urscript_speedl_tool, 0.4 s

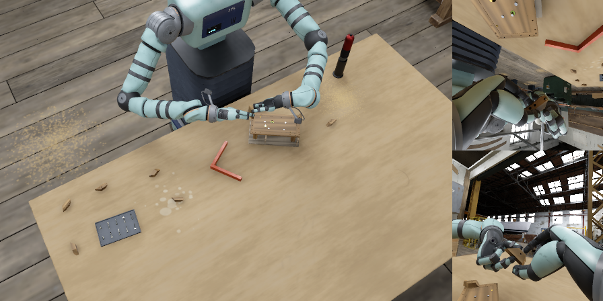R 81 1273 924, 84 47 27, 53 -60 -60, 17, tips 13 19 105, 13 60 105, 5 36 62. L 97 1268 940, -87 -20 -45, 45 -67 -59, 5, tips 14 -27 104, 14 -52 105, 6 -38 52. Base. Camera 1492, 0 86 52, 100 0 0

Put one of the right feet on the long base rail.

speedl(in_tool([0.000, 0.000, 0.006, 0.00, 0.00, 0.00]), a=5) # right
rq_move(210) # right
set_thumb([0.000, 0.007, 0.000]) # right
set_index([0.000, -0.007, 0.000]) # right
set_middle([0.000, 0.000, 0.000]) # right
speedl(in_tool([0.000, 0.000, 0.000, 0.00, 0.00, 0.00]), a=5) # left
rq_move(255) # left
set_thumb([0.000, 0.000, 0.000]) # left
set_index([0.000, 0.000, 0.000]) # left
set_middle([0.000, 0.000, 0.000]) # left
set_base([0.000, 0.000, 0.000])
